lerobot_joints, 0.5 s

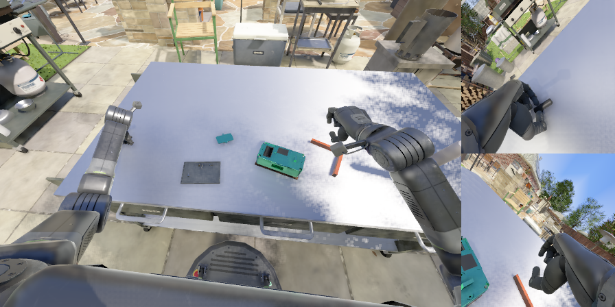R joints 21 48 -13 126 27 -62 25, 511 -267 186, 46 0 -89, 87 21 45, 12, tips 17 27 107, 17 66 108, 6 43 74, -10 40 66, -21 39 59. L joints 34 31 -5 72 -5 -88 67, 525 524 -1, 0 0 -100, -25 -97 0, 6, tips 17 -31 107, 18 -60 108, 7 -43 74, -10 -40 66, -22 -39 59. Torso joints 267. Base. Head 6 51. Camera 97 8 587, 58 6 -81, 10 -99 -1
{"right_j1.pos": 20.7, "right_j2.pos": 48.0, "right_j3.pos": -13.5, "right_j4.pos": 126.0, "right_j5.pos": 26.9, "right_j6.pos": -62.0, "right_j7.pos": 25.4, "right_grip.pos": 13, "right_thumb_x.pos": 17.1, "right_thumb_y.pos": 27.4, "right_thumb_z.pos": 106.5, "right_index_x.pos": 17.4, "right_index_y.pos": 66.4, "right_index_z.pos": 107.7, "right_middle_x.pos": 6.1, "right_middle_y.pos": 43.4, "right_middle_z.pos": 74.1, "right_ring_x.pos": -9.8, "right_ring_y.pos": 40.2, "right_ring_z.pos": 66.1, "right_little_x.pos": -21.1, "right_little_y.pos": 39.4, "right_little_z.pos": 59.3, "left_j1.pos": 33.6, "left_j2.pos": 30.7, "left_j3.pos": -4.9, "left_j4.pos": 71.6, "left_j5.pos": -5.0, "left_j6.pos": -87.8, "left_j7.pos": 67.5, "left_grip.pos": 6, "left_thumb_x.pos": 17.5, "left_thumb_y.pos": -31.1, "left_thumb_z.pos": 106.7, "left_index_x.pos": 18.3, "left_index_y.pos": -60.1, "left_index_z.pos": 108.2, "left_middle_x.pos": 6.6, "left_middle_y.pos": -43.3, "left_middle_z.pos": 74.4, "left_ring_x.pos": -10.0, "left_ring_y.pos": -40.1, "left_ring_z.pos": 65.8, "left_little_x.pos": -21.5, "left_little_y.pos": -39.4, "left_little_z.pos": 59.3, "t1.pos": 267.3, "forward.pos": 0.0, "left.pos": 0.0, "turn_left.pos": 0.0, "pan.pos": 5.9, "tilt.pos": 50.9}

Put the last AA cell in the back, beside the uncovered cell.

{"right_j1.pos": 20.7, "right_j2.pos": 48.0, "right_j3.pos": -13.5, "right_j4.pos": 126.0, "right_j5.pos": 26.9, "right_j6.pos": -62.0, "right_j7.pos": 25.4, "right_grip.pos": 13, "right_thumb_x.pos": 17.0, "right_thumb_y.pos": 26.7, "right_thumb_z.pos": 106.6, "right_index_x.pos": 17.6, "right_index_y.pos": 66.2, "right_index_z.pos": 107.6, "right_middle_x.pos": 6.6, "right_middle_y.pos": 43.5, "right_middle_z.pos": 74.4, "right_ring_x.pos": -9.8, "right_ring_y.pos": 40.6, "right_ring_z.pos": 65.8, "right_little_x.pos": -20.9, "right_little_y.pos": 39.5, "right_little_z.pos": 59.4, "left_j1.pos": 33.6, "left_j2.pos": 30.7, "left_j3.pos": -4.9, "left_j4.pos": 71.6, "left_j5.pos": -5.0, "left_j6.pos": -87.8, "left_j7.pos": 67.5, "left_grip.pos": 0, "left_thumb_x.pos": 18.4, "left_thumb_y.pos": -35.1, "left_thumb_z.pos": 105.0, "left_index_x.pos": 19.4, "left_index_y.pos": -52.3, "left_index_z.pos": 105.8, "left_middle_x.pos": 6.6, "left_middle_y.pos": -43.3, "left_middle_z.pos": 73.4, "left_ring_x.pos": -10.1, "left_ring_y.pos": -40.1, "left_ring_z.pos": 65.4, "left_little_x.pos": -21.3, "left_little_y.pos": -39.3, "left_little_z.pos": 58.7, "t1.pos": 267.3, "forward.pos": 0.0, "left.pos": 0.0, "turn_left.pos": 0.0, "pan.pos": 5.7, "tilt.pos": 51.0}
